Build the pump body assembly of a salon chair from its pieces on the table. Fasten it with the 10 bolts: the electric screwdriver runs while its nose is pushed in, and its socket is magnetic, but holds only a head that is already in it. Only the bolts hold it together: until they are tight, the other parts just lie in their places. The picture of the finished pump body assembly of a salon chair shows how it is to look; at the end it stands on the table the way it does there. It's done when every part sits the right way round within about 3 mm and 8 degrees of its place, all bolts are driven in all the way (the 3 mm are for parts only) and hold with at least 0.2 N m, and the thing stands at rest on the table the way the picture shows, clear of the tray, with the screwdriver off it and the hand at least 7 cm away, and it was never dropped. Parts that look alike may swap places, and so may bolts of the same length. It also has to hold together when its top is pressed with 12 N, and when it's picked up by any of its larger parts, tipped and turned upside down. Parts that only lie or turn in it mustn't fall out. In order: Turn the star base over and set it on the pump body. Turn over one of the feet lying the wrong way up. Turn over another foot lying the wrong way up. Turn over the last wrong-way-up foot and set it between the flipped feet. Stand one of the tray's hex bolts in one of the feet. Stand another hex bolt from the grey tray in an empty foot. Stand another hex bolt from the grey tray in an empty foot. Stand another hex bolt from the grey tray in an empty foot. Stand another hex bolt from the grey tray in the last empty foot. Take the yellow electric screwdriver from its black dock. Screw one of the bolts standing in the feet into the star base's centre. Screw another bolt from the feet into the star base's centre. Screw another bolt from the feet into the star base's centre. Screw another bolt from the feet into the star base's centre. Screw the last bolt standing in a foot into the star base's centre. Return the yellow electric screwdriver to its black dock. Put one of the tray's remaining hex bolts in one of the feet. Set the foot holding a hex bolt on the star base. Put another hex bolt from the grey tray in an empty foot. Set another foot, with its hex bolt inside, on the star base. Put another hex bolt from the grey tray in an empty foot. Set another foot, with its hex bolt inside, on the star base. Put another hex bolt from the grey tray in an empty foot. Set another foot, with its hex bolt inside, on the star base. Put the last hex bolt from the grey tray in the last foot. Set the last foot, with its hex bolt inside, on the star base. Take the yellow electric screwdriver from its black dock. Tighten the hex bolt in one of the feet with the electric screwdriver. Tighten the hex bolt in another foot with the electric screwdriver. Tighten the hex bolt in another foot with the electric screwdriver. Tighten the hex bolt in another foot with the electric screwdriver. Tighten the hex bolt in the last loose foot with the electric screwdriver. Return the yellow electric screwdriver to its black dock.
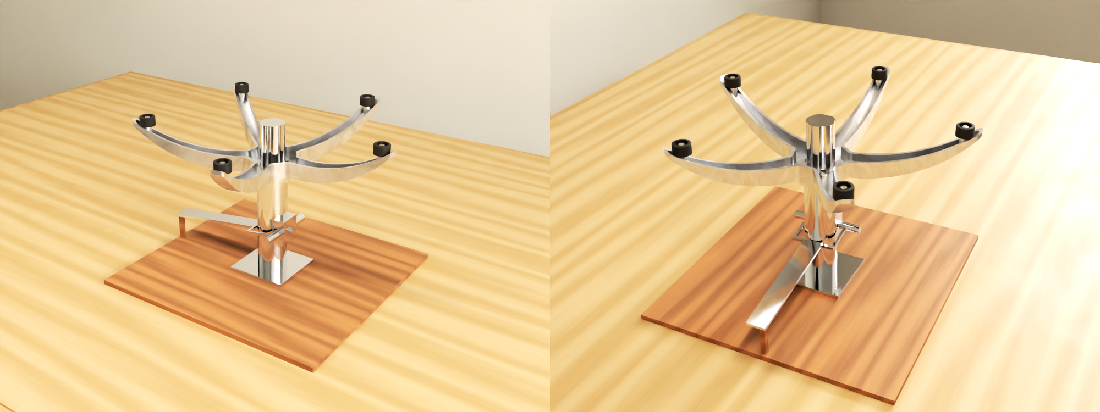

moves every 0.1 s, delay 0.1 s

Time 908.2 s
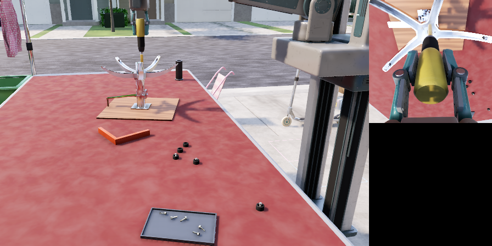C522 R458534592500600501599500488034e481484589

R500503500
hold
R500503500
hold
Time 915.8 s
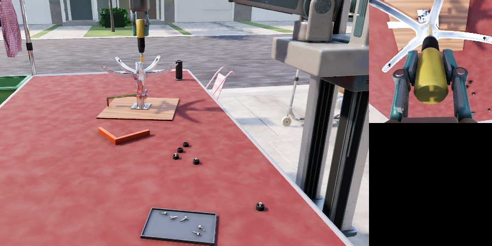C522 R458535592500600500599500488034e481484589

R500494500
R500490500
R501483500
R501476501
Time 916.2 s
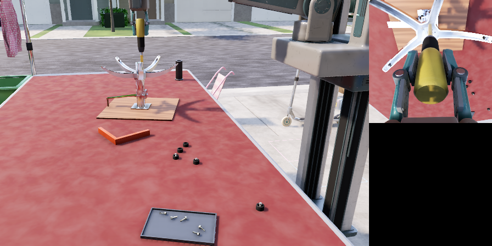C522 R457534592501600500599500488034e481482589

R501472502
R501467502
R501465501
R502466497
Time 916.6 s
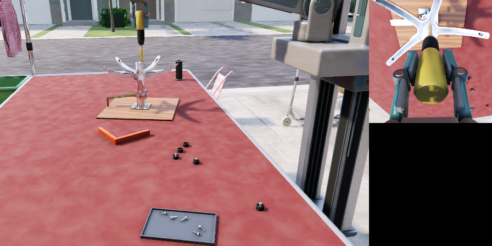C522 R458526593500600500599500488034e481476590

R504472490
R507484475
R511496460
R515507447
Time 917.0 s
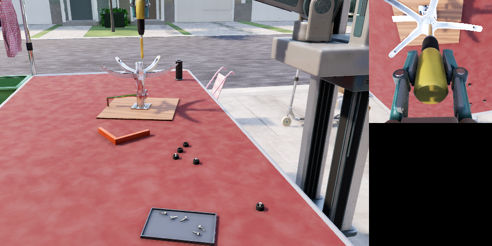C522 R459517589500600500599500488034e483468585

R517513441
R518517438
R517519437
R518519437
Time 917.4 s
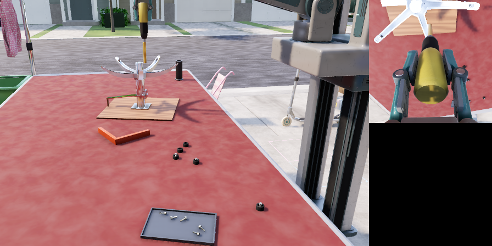C522 R464521570500600501599500488034e488473568

R519519439499501500500
R520519440
R519520440
R518521439
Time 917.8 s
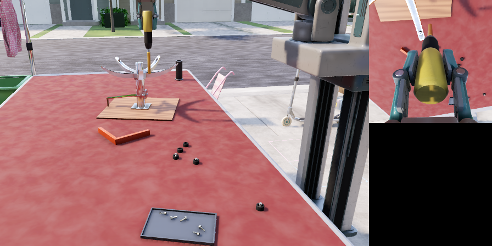C522 R471527551500600500599500487034e495479552

R518521439
R518520439
R519520439500501500500
R519520439
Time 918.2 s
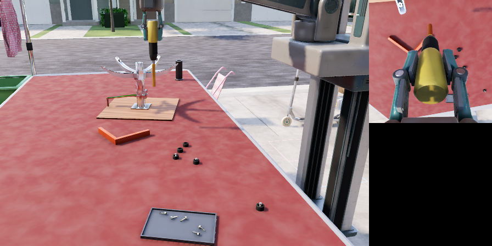C522 R476534534500600500599500487034e499483540

R519520438
R518520438
R518519438
R517520438
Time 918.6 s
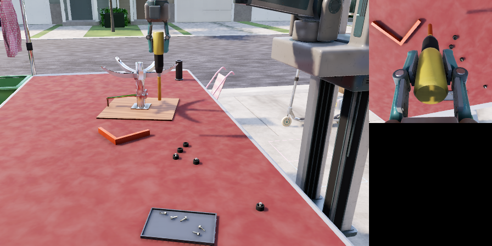C522 R482540515500600501599500486034e504489523

R517520438
R517521439
R518520440
R518521443
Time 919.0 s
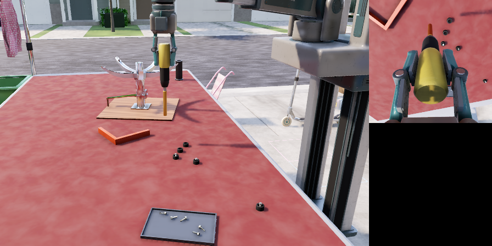C522 R488547495500600501599500486034e508494507

R517520447499501500500
R515519454
R512517463
R508515474
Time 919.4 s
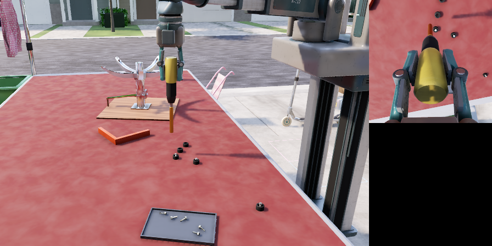C522 R493554478500600500599500486034e513500492

R505514484
R503509492
hold
hold
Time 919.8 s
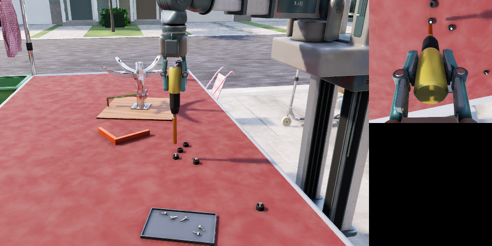C522 R495559471500600500599500485034e514504486

hold
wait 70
R500501501
R500505502
R500509502
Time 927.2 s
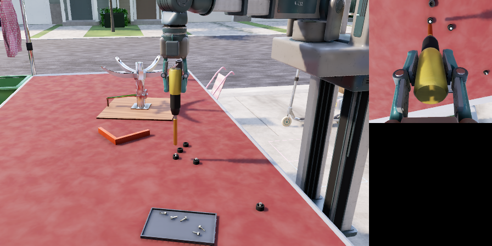C522 R496559471500600500599500485034e514505486

R500513502
R500515501
R500513501
R500510500
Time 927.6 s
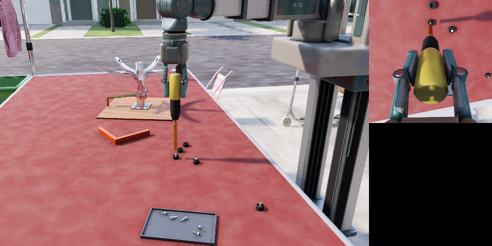C522 R496564471500600500599500485034e514509487

R500507500
hold
hold
hold
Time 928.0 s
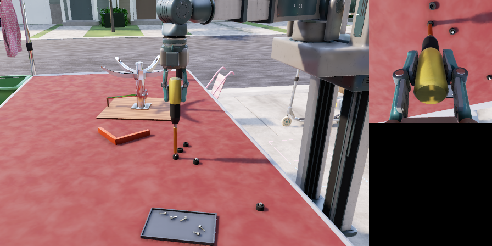C522 R495566471500600500599500485034e514511487

hold
hold
hold
hold
hold
hold
hold
hold
hold
hold
hold
hold
hold
hold
hold
hold
hold
hold
hold
hold
hold
hold
hold
hold
hold
hold
hold
hold
hold
hold
hold
hold
hold
hold
hold
hold
hold
hold
hold
hold
hold
hold
hold
hold
hold
hold
hold
hold
hold
hold
hold
hold
hold
hold
hold
hold
hold
hold
hold
hold
hold
hold
hold
hold
R501499500
R501499499
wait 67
R500500500
R500501500
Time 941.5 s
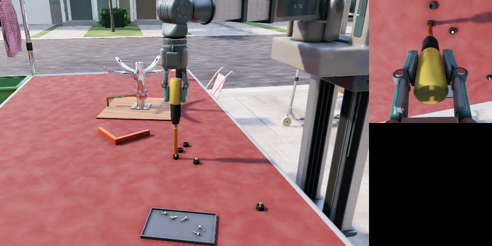C522 R496566471500600500599500485034e515511486

R500502500
R500502500
R501501498501511500500
R502501498501527500500
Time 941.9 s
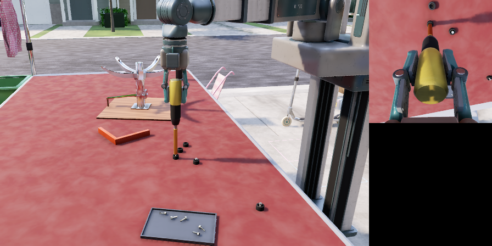C522 R496567471500600500599500485034e515511486

R502501498501541500500
R501500499500549499500
R500500499500551499500
R500500499500552499500
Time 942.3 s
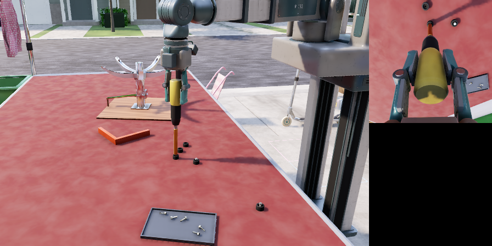C522 R496567470500600500584500446034e515511485

R500500499500552499500
R502500498500552500500
R501500499500530500500
R501500499500499500500
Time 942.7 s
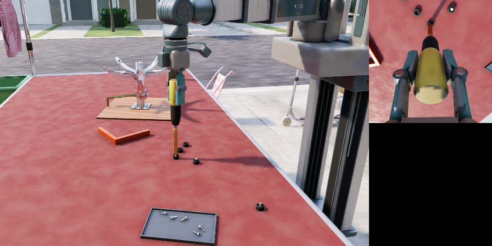C522 R496567470501600500542500409034e515511485

R499500500500470499500
R499500502499455499500
R499500503499449500500
R499499503499448500500
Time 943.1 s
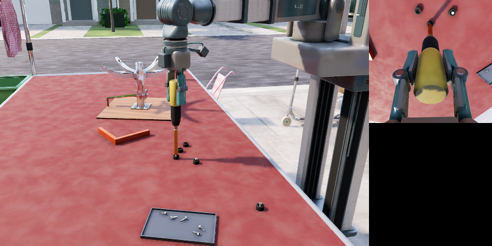C522 R496567470501600500565499424034e515511485

R500499501500448501500
R498500501500448500500
R498500500500459500500
R499500501500474500500
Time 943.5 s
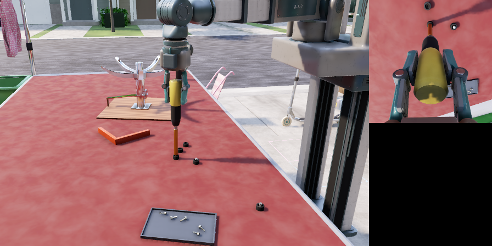C522 R496567471501600500596500471034e515512486

hold
hold
hold
hold
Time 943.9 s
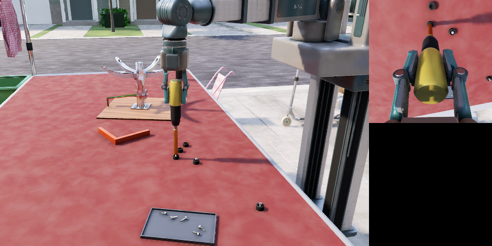C522 R496567471500600500599500486034e514512486

hold
hold
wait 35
R500497500
R500495499
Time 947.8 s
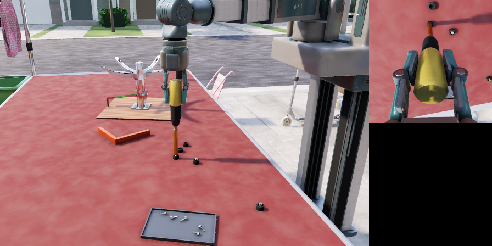C522 R496567471500600500599500486034e514512486

R499490500
R499484500
R500480500
R500478500
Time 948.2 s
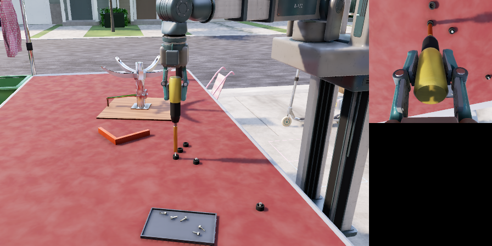C522 R495563471500600500599500486034e514508486

R500480500
R500484501
R500490501
hold
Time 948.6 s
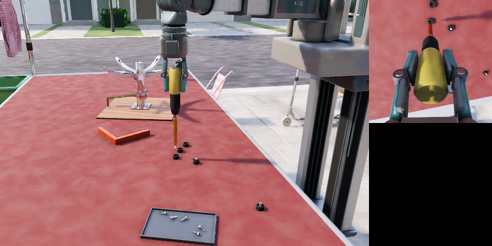C522 R495558471500600500599500486034e514504486

R500497500
hold
hold
hold
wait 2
